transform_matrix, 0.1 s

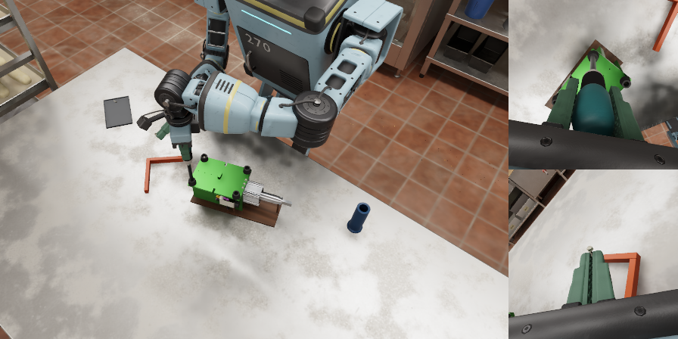R 449 -172 128, 90 -14 -42, -33 -84 -44, 2. L 513 25 271, 0 0 -100, -70 -71 0, 34. Base. Camera 914 551 1074, -47 -35 -81, -62 79 2
right matrix: 0.286 -0.332 0.899 0.449 -0.531 -0.836 -0.139 -0.172 0.797 -0.438 -0.416 0.128; gripper: 0.002
left matrix: 0.713 -0.701 0.002 0.513 -0.701 -0.713 -0.003 0.025 0.004 0.001 -1.000 0.271; gripper: 0.034
base: 0.000 0.000 0.000

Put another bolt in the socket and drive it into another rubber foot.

right matrix: 0.315 -0.211 0.925 0.453 -0.413 -0.908 -0.067 -0.146 0.855 -0.361 -0.373 0.133; gripper: 0.000
left matrix: 0.713 -0.701 0.001 0.513 -0.701 -0.713 -0.005 0.025 0.004 0.003 -1.000 0.267; gripper: 0.001
